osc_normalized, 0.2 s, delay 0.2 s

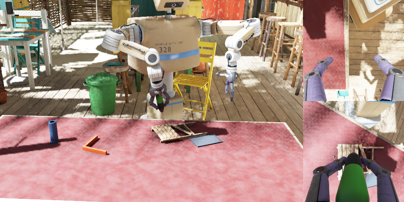R 326 -214 162, -24 30 -92, 17 95 26, 28, tips 0 -23 145, 0 22 146. L 345 235 152, 0 0 -100, -89 45 0, 100, tips 0 58 146, 0 -58 147. Base. Camera 1710 -998 828, -82 43 -37, 46 89 0

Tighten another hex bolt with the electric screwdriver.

[-0.069, 0.130, 0.023, -0.200, -0.150, 0.001, 0.79, 0.000, 0.000, 0.000, 0.000, 0.000, 0.000, 0.000, 0.007, -0.002, 0.000, 0.000, 0.000, -0.58, 0.000, 0.000, 0.000, 0.000, 0.000, 0.000, 0.000, 0.000, 0.000]
